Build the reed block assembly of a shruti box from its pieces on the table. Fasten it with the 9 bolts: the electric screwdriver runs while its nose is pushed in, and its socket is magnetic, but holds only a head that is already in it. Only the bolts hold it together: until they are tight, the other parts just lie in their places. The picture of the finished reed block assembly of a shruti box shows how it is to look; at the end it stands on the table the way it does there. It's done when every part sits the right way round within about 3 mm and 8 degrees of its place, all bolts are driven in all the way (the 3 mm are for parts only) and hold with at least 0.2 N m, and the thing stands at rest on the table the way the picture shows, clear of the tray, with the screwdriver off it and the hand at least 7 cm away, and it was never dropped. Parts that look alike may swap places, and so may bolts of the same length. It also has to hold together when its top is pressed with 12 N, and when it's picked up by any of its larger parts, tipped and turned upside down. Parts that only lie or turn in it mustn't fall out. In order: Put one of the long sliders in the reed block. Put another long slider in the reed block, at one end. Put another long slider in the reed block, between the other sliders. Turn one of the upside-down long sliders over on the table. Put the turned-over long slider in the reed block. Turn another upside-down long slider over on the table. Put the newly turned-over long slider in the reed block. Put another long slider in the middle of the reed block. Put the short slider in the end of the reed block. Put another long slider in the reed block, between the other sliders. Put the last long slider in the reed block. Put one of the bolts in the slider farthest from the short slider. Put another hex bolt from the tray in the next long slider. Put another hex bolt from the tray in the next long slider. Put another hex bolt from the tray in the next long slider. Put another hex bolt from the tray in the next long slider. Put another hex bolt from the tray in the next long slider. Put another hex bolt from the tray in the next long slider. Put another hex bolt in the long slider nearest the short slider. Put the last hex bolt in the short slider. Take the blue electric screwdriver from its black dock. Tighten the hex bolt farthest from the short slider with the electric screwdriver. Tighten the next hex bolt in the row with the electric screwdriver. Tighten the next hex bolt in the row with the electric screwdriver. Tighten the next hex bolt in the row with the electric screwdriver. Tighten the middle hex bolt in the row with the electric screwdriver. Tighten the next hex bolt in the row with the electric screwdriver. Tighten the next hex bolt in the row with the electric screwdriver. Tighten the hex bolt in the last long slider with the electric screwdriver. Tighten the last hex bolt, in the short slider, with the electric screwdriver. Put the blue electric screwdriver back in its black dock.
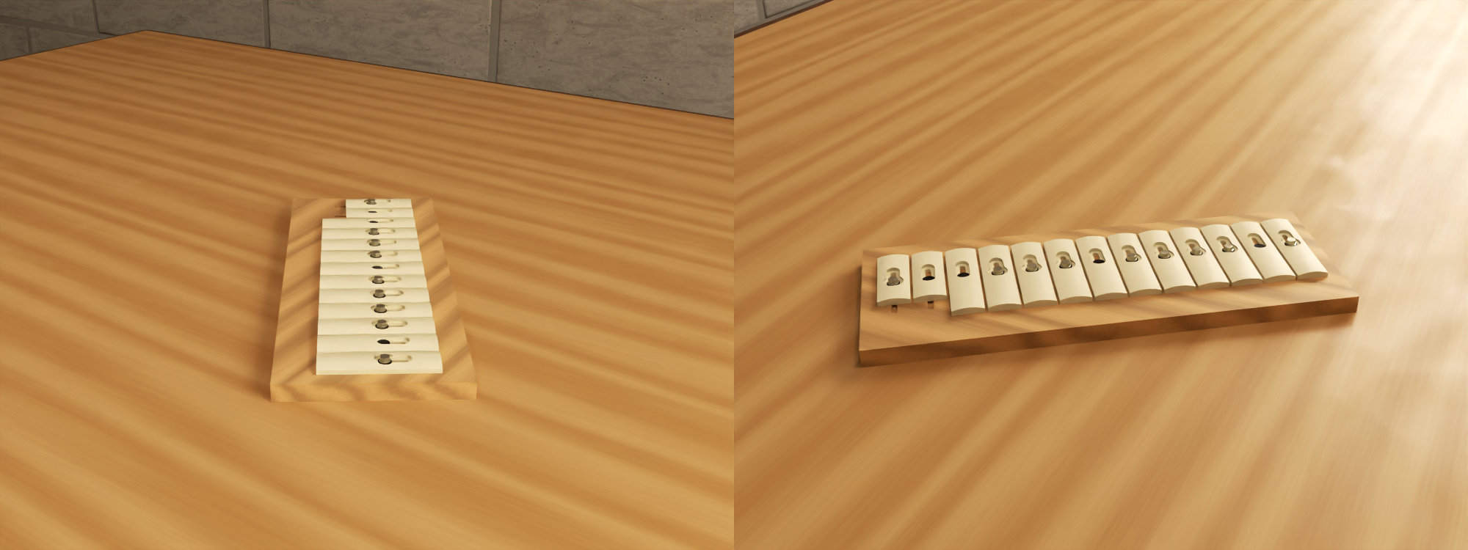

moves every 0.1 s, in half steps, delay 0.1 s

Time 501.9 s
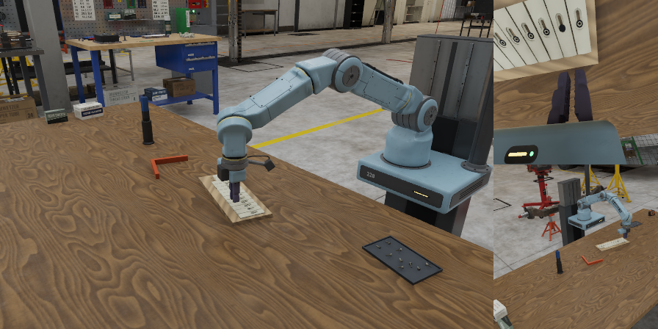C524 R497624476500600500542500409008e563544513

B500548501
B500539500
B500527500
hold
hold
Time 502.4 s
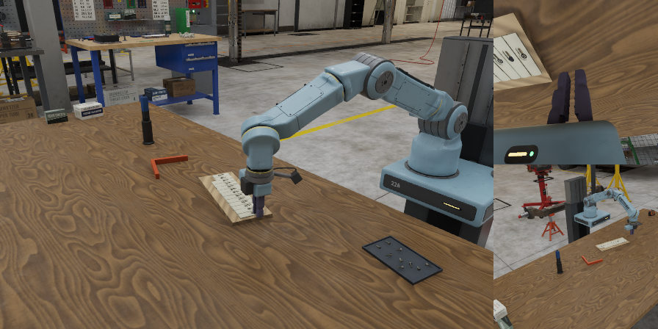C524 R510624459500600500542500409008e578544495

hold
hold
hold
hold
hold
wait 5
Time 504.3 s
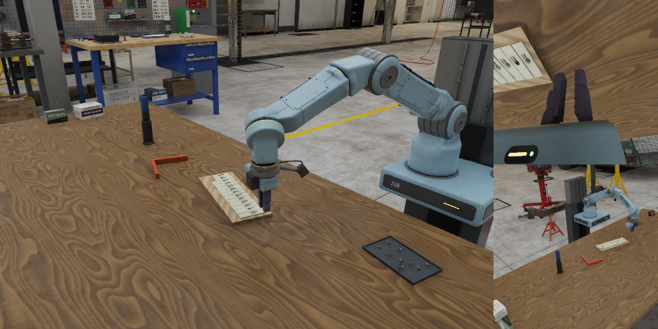C524 R516618457506600502539500408012e580541494

R589480469509512476500
R594484466508514474500
R594490466508512474500
R594492466507512472500
R597496463509512471500
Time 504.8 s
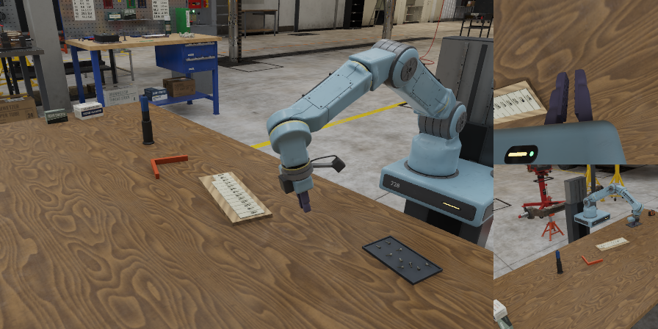C524 R541614449529595508529500404010e588536488

R595500467507512472500
R597502466507512472500
R597504466504514472500
R594508466504514472500
R592510467504512472500
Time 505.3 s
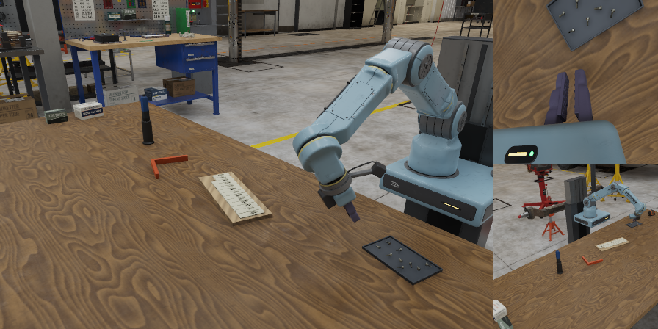C524 R567614440553585509516500401010e594534483

R594514466504512472500
R592520467503512473500
R592526467501512474500
R582532470501512474500
R579538472499510476500
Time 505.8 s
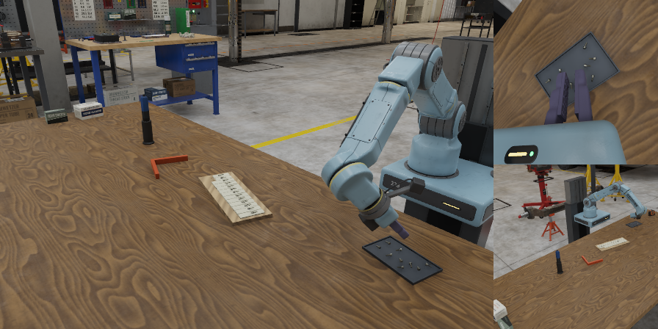C524 R592620431573569504505500400010e598535479

R562544479500508483500
R541544488499506488500
R522540493500504493500
R508528497
R502512499
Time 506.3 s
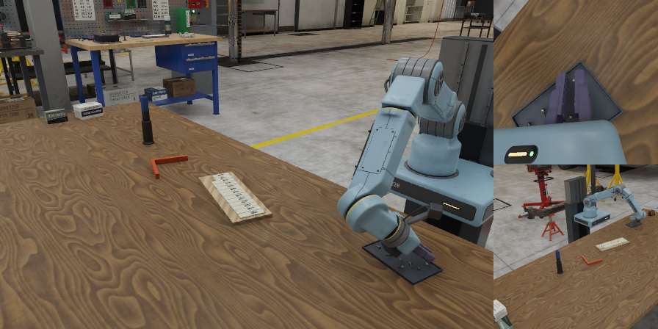C524 R604630427581559499500500400010e598543474

hold
hold
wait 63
R500498500500502500500
R500492500500506500500
R498488501500512500500
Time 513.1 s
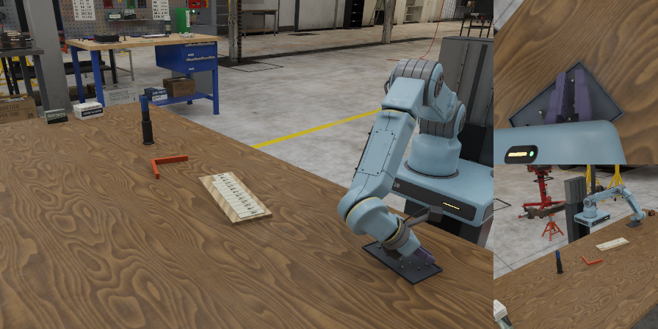C524 R604631427581559498498500400010e598544473

R496488501500518500500
R496492501500524500500
R494496499500530500500e509476508
R494498499500532500500
R496502501500530500500
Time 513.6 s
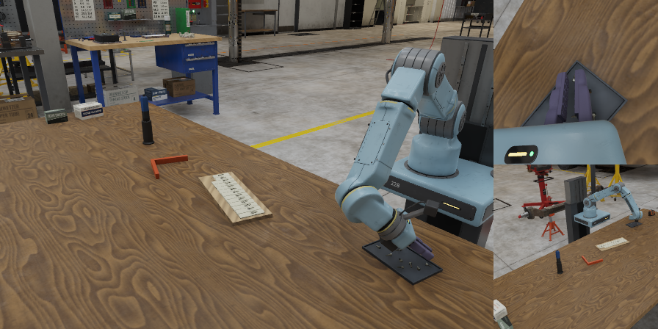C524 R603629427579559481477500403010e599538476

R496504501500526500500
R498506501500522500500
R498510501500518500500
R498510501500512500500
R500508500
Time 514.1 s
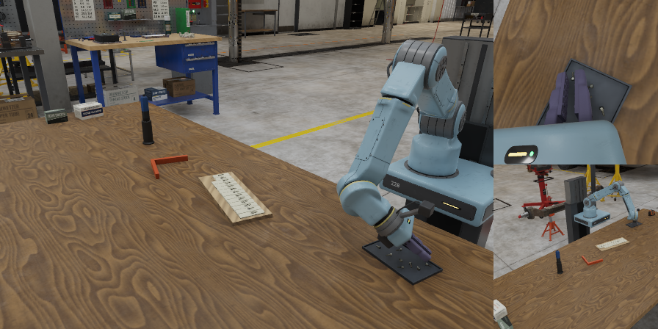C524 R603631427573559465457500410010e600535478

hold
hold
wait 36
R504506502
R505512504
R504514502
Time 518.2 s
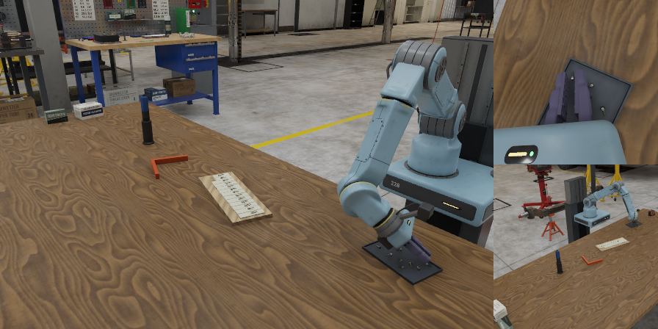C524 R603632427573559464456500410010e600535477

R503514500
R501512502
R500510500
hold
R500502500500500500496
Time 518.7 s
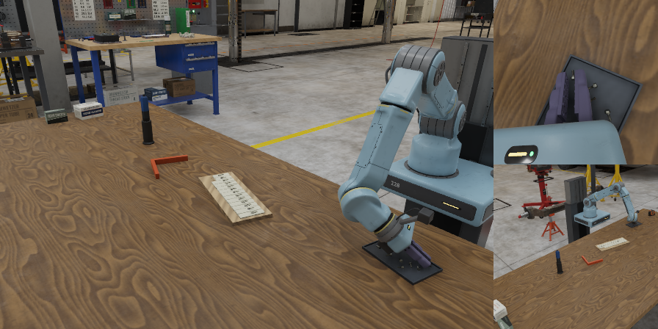C524 R604635428573559464456500410010e599537477

hold
hold
R500502500500500500497
hold
hold
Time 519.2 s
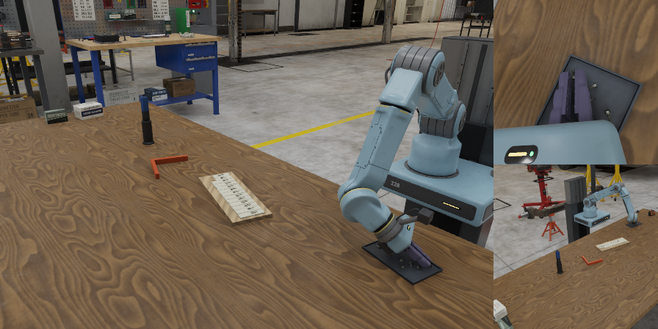C524 R604635428573558464456500410006e599537477

hold
hold
hold
Re483498515
hold
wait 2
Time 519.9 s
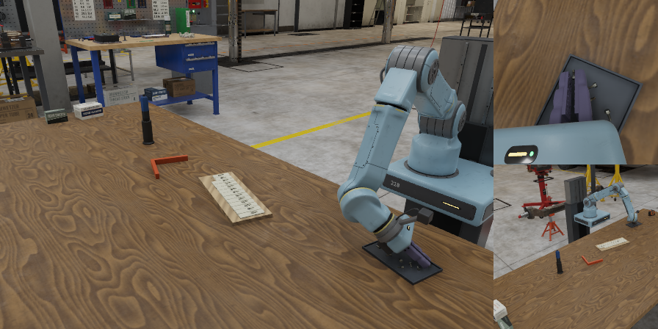C524 R603635428573558464456500410006e597537478

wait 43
R502498499
R500492500
R497480502500500503500
R489470506501498504500
R473458515506496511500
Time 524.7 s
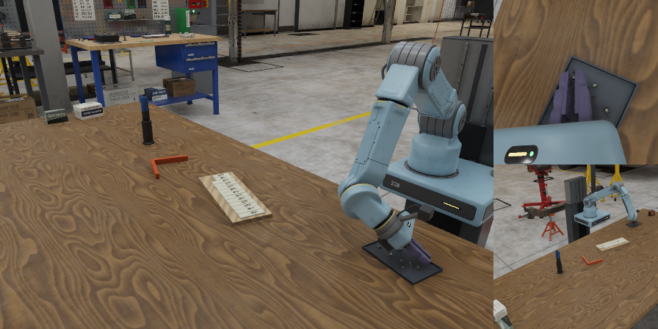C524 R603632428572559464456499410006e597535479

R453452524509496516500
R436452535511494524500
R422462540513492528500
R418470543514490529500
R412476545514490532500
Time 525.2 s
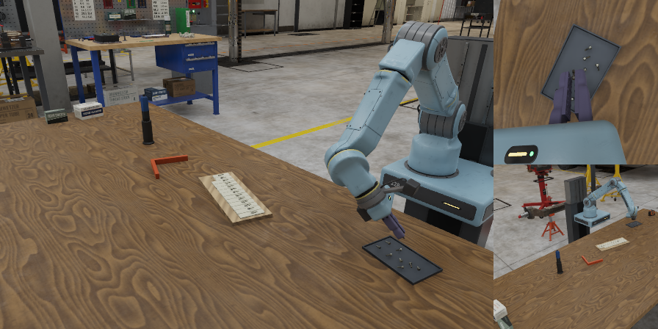C524 R587621436561575474461500408006e601525485

R412482545512490533500
R413486544512490533500
R413490547512490533500
R414492546510490534500
R414496546510492534500
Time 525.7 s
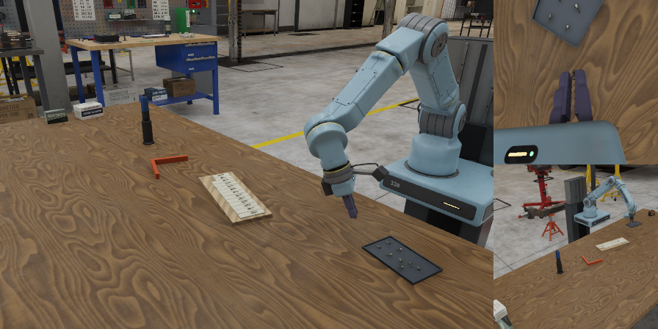C524 R563616449536593488470499405006e602521488

R412498545510492534500
R412502545509490536500
R413506547509490536500
R417510546508492534500
R414512548509492536500
